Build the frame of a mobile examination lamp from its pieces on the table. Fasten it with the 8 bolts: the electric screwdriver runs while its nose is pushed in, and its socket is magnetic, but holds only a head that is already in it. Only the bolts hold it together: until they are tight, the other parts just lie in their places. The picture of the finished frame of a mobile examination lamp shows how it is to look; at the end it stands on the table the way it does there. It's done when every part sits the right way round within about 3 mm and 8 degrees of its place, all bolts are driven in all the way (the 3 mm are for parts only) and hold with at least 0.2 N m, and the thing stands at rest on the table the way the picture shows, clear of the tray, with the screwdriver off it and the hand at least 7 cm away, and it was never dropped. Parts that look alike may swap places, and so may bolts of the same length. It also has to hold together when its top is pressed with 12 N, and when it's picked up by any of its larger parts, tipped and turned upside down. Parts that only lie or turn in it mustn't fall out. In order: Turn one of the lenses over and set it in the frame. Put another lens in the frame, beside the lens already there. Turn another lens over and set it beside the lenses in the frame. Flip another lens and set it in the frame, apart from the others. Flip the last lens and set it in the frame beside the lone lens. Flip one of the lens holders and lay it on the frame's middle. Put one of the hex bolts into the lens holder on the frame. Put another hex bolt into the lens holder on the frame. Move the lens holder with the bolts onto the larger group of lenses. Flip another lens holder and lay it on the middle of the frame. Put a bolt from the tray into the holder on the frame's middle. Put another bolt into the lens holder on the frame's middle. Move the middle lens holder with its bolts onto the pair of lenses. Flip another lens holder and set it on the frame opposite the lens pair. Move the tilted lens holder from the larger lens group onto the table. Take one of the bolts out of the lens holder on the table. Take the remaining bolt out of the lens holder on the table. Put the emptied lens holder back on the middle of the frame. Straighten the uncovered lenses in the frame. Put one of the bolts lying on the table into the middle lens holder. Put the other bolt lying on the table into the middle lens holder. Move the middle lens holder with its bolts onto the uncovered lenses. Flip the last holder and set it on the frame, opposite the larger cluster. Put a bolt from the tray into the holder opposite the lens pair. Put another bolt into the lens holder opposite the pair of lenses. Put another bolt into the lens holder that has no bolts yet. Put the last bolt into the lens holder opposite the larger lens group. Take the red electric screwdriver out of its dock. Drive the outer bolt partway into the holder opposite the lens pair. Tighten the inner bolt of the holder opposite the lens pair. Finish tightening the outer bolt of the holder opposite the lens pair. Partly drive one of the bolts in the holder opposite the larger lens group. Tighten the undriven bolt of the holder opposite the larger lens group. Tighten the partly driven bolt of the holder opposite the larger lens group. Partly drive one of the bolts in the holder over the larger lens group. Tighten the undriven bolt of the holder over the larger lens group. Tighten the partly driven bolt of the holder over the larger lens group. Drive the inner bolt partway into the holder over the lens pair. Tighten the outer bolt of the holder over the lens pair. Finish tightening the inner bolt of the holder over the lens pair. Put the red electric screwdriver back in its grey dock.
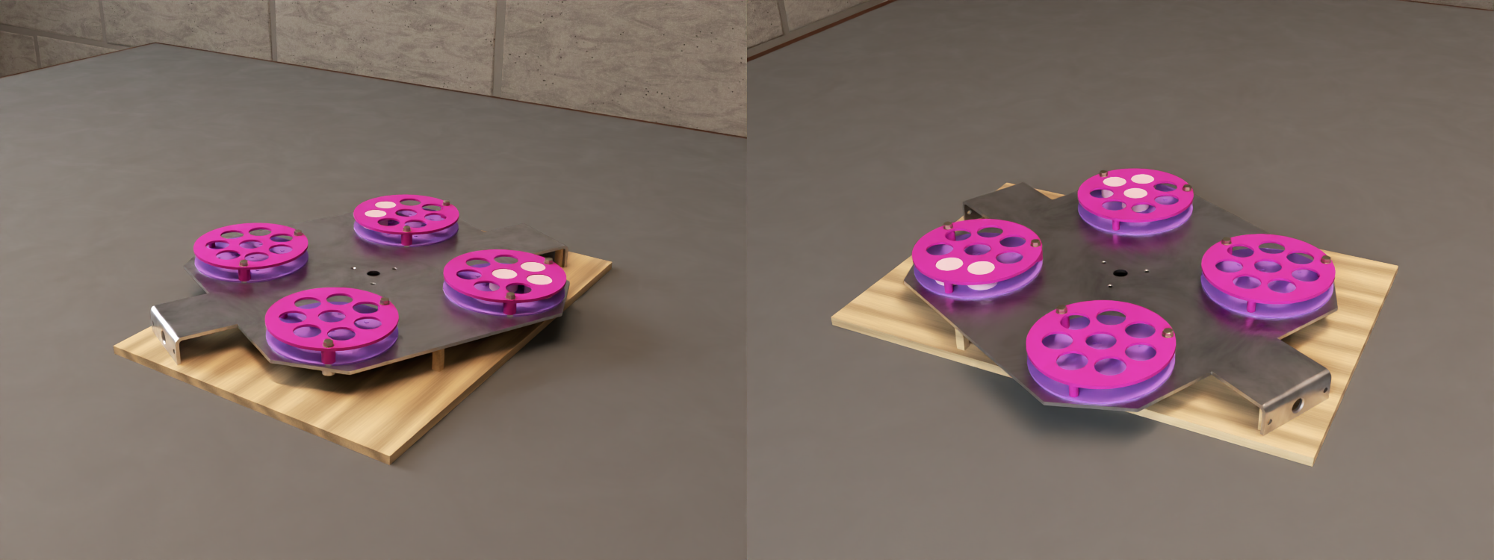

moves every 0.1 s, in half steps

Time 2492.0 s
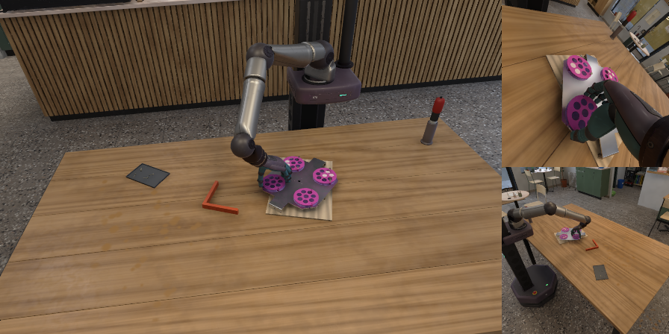C539 R511711491501600503590498544080t515499624i521593626m504594625r487590621l472590609e502618549

hold
hold
hold
hold
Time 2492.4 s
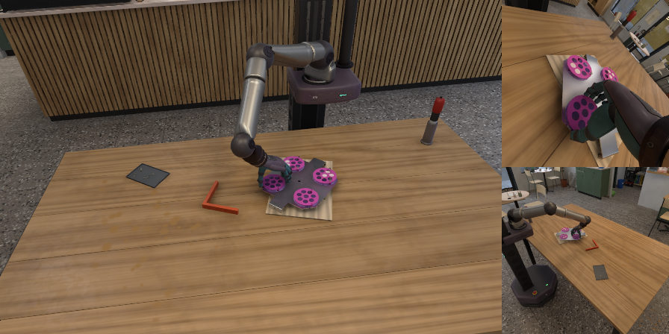C539 R511711491501600503590498544080t515499624i521593626m504594625r487590621l472590609e502618549

hold
hold
Ri500498500r500499500
Rt500507500
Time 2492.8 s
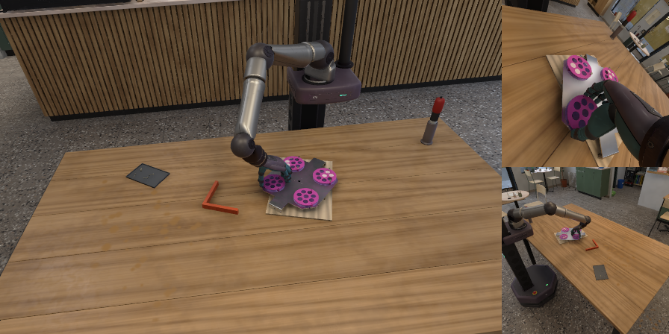C539 R511711491501600503590498544076t516502625i521592626m504593625r487590621l472590609e502618549

Rt500502500i500499500m500499500
Rt500498500i500501500m500501500r500501500
Rt500496500i500503500m500503500r500503500l500502499
Rt500495500i500505500m500505500r500505500l500504498
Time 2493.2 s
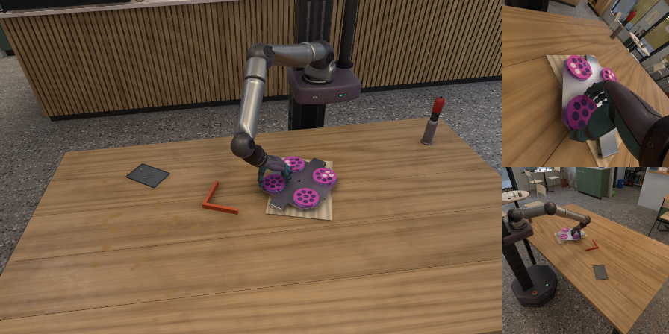C539 R511710491501600503590498544080t516499625i521593626m504595625r487591622l472590609e502618549

Rt500492499i500508500m500509500r500513500l500512495
Ri500507500m500507500l500509496
Rt500495500i500505500l500506497
Rl500503499
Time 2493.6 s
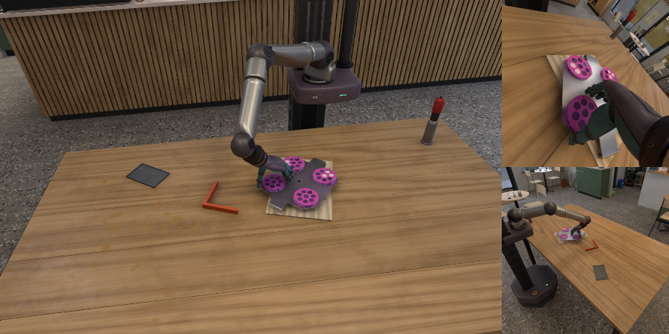C539 R511711491501600503590498544096t515491624i521603625m504603625r487604622l473599605e502618549

hold
hold
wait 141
R501492502
R501484502
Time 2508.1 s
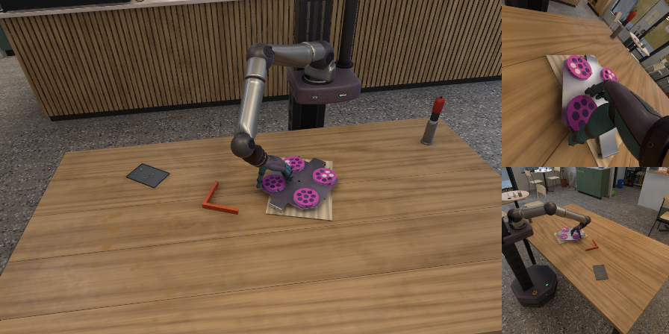C539 R511710491501600503590498544096t515490624i521601626m504603625r487604622l472602603e502618549

R501472502
R502462503
R502456503
R502456503
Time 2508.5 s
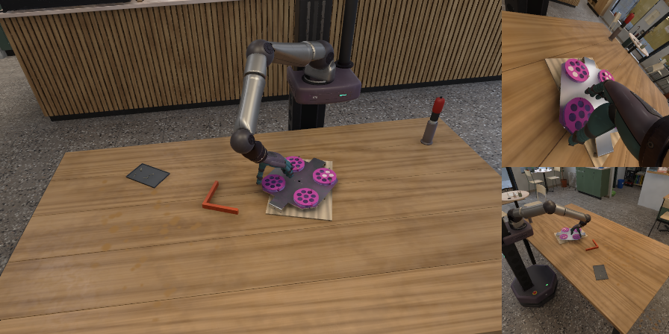C539 R511706491501600502590498544096t515490624i521601626m504603625r487604622l472602603e502615550

R501462502
R501474502
hold
R501492502
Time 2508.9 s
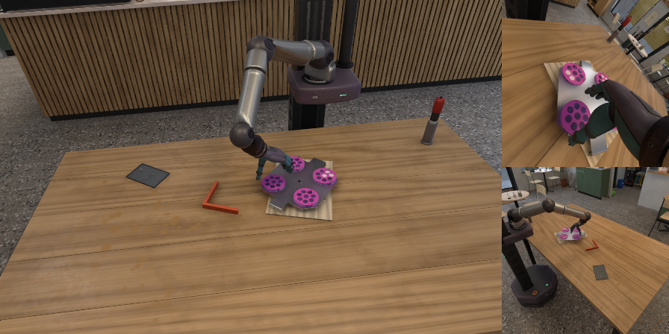C539 R511701491501600503590498544096t515490624i521601626m504603625r487604622l472602603e502612551

hold
hold
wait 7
Ri499502499m500495500r500499500
Rt499499500i497503499m500472495r500482500l500494503
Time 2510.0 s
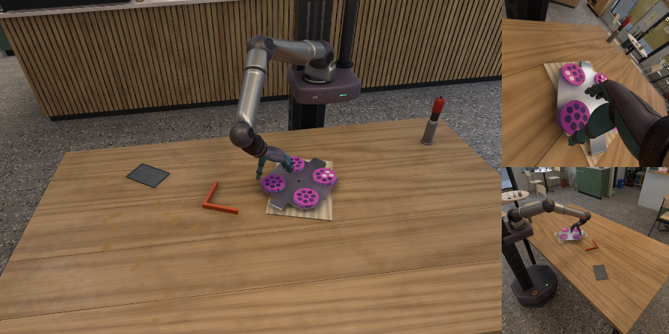C539 R511701491501600503590498544096t515490624i521601626m504603625r487604622l472602603e502612551

Rt500498499i496504498m501449476r501454488l503469506
Ri496505498m502453458r502441459l507443489
Rt500499500m502474458r502460451l506446459
Rm501492475r501486465l502473453
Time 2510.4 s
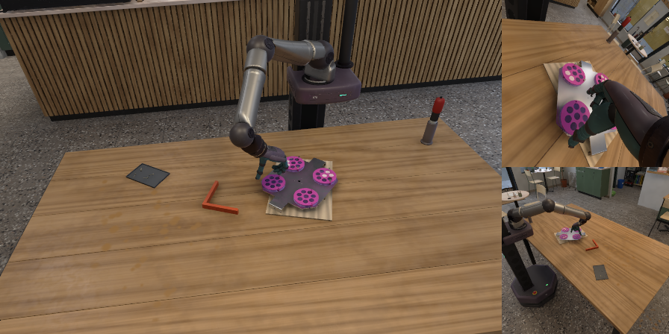C539 R511701491501600503590498544073t515488623i516604625m505548591r489545593l478553601e502612551

Rl501496473
Ri499500500r501500497
Rr501500498l501500498
Rr500500498
Rr500500498
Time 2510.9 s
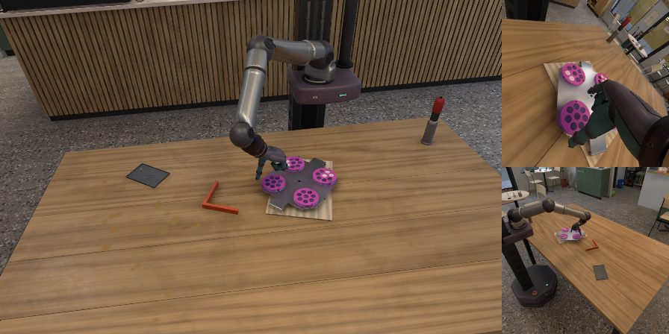C539 R511701491501600503590498544072t515488623i515606624m506544575r490540568l479538561e502612551

Rr500500498l500500499
Rr500500498
Rl500501499
Rr500501499
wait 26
R500498500500502500500
R500498497498506501500
R499500488496510501500t500510502i500490502
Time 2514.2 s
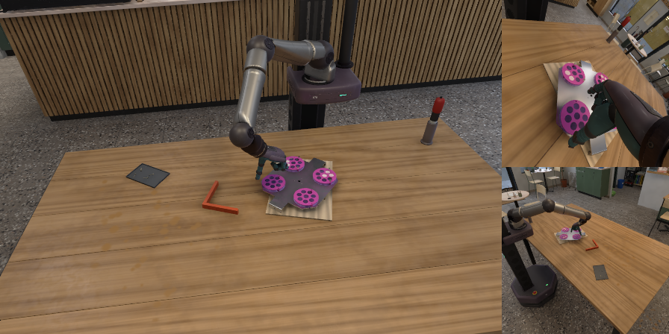C539 R511701490501600503590498543072t515488623i515606624m506544575r490540566l479539560e502612551

R498502477492518499500t500511502i500489502
R497502465488524497500t500513500i500487499
R495502452484534495500t500509497i500489493
R492502444481540494500t500509492i500488486
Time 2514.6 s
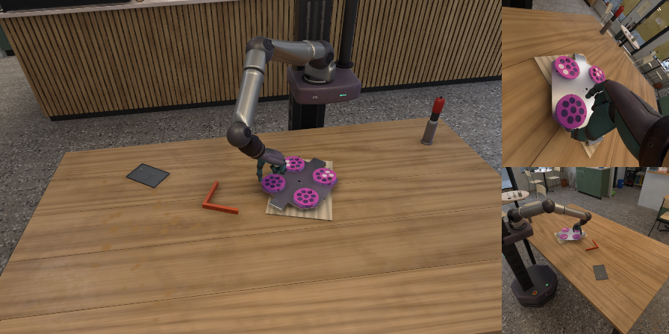C539 R510701485502600497595499533048t515503624i515588623m506544575r490540566l479539560e501613552

R490502438478544494500t500512484i501489484
R489502437478546494500t500510486i501490490
R486500436478546494500t501511490i502490496
R481496437480548492500t501508496i500497499
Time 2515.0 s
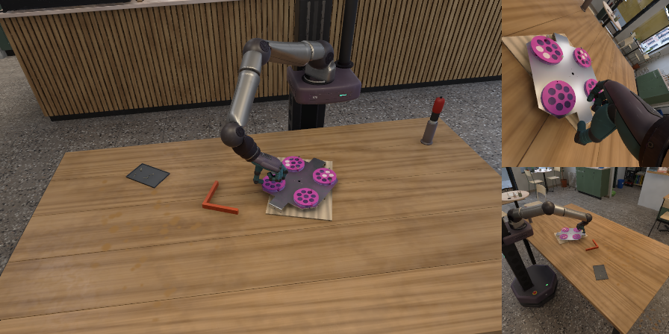C539 R508702475503599486600498509026t516517608i516573608m506544575r490540566l479539560e499615554

R475492439481548491500i501496499m500500499r500500499l500500499
R472488441481548491500t501510497i502492496m500500497r500500497l500500497
R469488443483548490500t501514495i502486494m500500497
R466486446484548492500t501512496i501489496m500500497r500500497l501501497
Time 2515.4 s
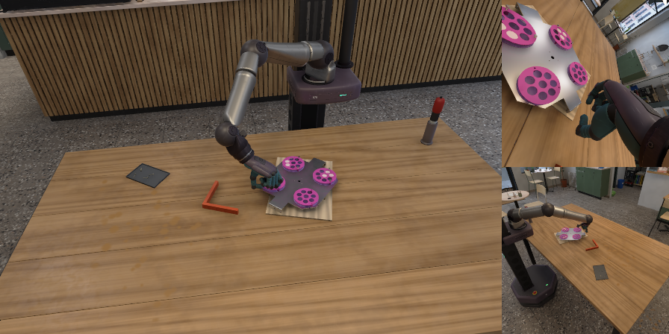C539 R504701466503597477599494487013t517527605i518566605m506544573r490540564l479539558e496617556

R464486447484546492500t501510497i501491498m500500497r500500497l501501498
R461484447484546492500t501508498i501493499m500500497r500500497l501501498
R456484450485548489500t501507499i501493499m500500497r500500497l500500498
R452484454485548489500t499492505i498507505m500500505r500500505l500499505
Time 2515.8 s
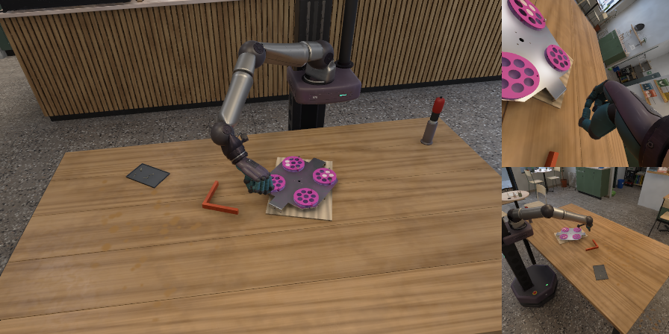C539 R497698456500595468591486460000t518541601i520554602m506544568r490540560l479540554e494619558

R447482457486548488500t499490505i498509506l500499505
R443482462486548488500r499501504
R440480465488548487500m500500502r500500501l500500501
R438480466488548487500i500501500
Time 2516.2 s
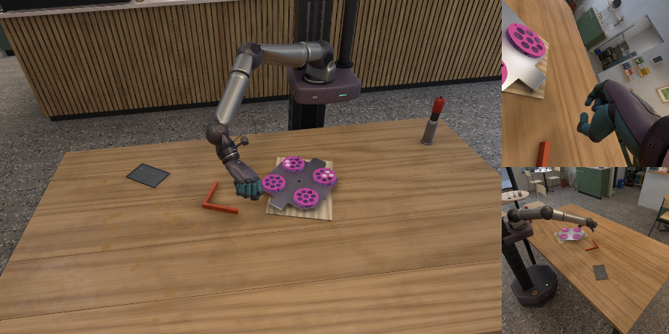C539 R488696449497592461576477439007t517531606i518562608m506544574r490541566l479539559e492621560

R437480467489548488500
R434480471489548488500
R430480479488548487500
R428482486489548485500
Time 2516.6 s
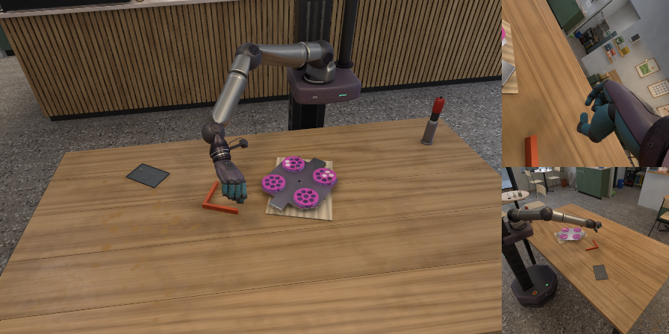C539 R478693444493590457556468424007t517531606i518563608m506543574r490540566l479539559e491622562

R426484490488548484500
R425484492489548485500
R425484495488548484500
R424484498491548484500
